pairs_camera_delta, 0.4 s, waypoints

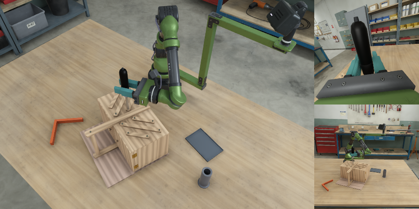R -139 -70 958, -95 -23 21, 32 -72 62, 34. Camera 1745, 0 -65 -76

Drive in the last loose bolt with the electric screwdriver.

position x=+1 y=-1 z=-2 rotation rx=-0.2 ry=-0.1 rz=+0.2 grip=-34
